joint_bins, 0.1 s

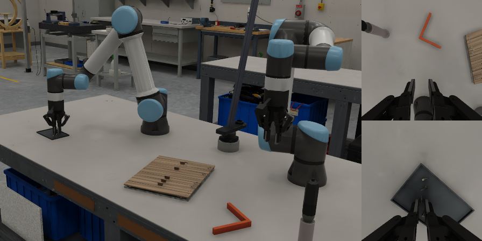R joints -54 16 124 140 87 -93, 450 -715 29, 4 3 -100, 63 -78 0, 10. L joints -25 -25 120 96 90 -25, 399 432 271, 1 1 -100, 0 -100 -1, 28. Camera 1555 1042 698, -72 -62 -29, -66 75 3

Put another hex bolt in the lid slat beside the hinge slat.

128 128 128 128 128 128 16 128 128 128 128 128 128 83
